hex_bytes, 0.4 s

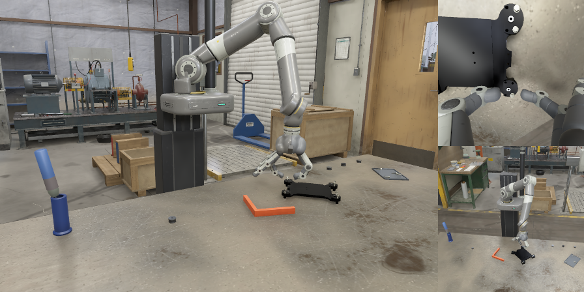R 272 394 1184, -1 100 2, -96 -2 27, 36, tips 0 -31 157, 30 125 157, 0 28 160, -30 124 157. Base. Camera 426, 0 22 98, 100 0 0

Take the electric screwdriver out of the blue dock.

A37A3465C8118039CFBCF8007D580280080080080082F7FE800800800800800800
